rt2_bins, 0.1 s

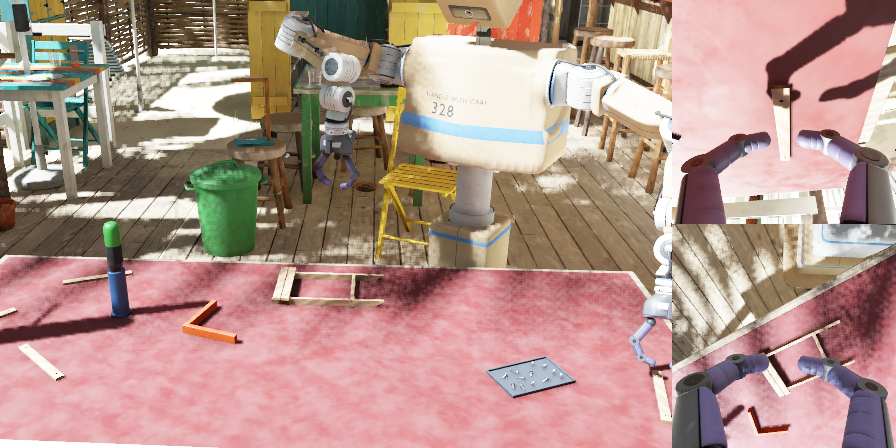R 348 -234 223, 0 0 -100, 0 100 0, 27, tips 0 -23 130, 0 21 130. L 445 601 35, 41 12 -91, -28 96 0, 25, tips 0 21 130, 0 -21 131. Base. Camera 1816 723 828, -78 -51 -37, -55 84 0

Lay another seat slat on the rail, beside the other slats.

0 128 128 128 128 128 128 200 128 128 128 128 128 128 128 128 122 128 128 128 204 128 128 128 128 128 128 128 128 128
